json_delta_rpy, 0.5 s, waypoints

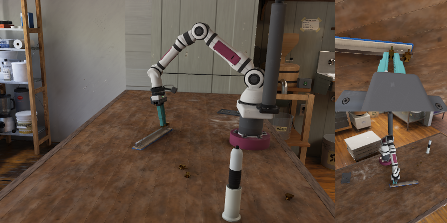R 391 -99 44, -18 7 -98, -34 -94 -1, 11. Camera 251 1308 470, 8 -96 -25, -100 -9 2

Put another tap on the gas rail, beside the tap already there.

{"arm": {"position": {"x": -2.7, "y": 2.1, "z": -2.9}, "rotation": {"roll": -0.7, "pitch": -0.8, "yaw": 0.0}, "grip": 0.00}}
